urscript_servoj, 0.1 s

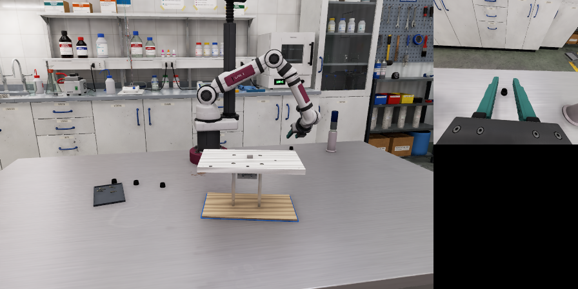R joints -72 56 95 39 80 9, -73 421 70, -83 6 -55, 7 100 -1, 32. Camera 1274 -168 449, -95 15 -28, 16 99 -1
servoj([-1.2638, 0.9743, 1.6588, 0.6806, 1.3896, 0.1494])
rq_move(153)

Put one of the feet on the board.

servoj([-1.2636, 1.0279, 1.6423, 0.7066, 1.3552, 0.1269])
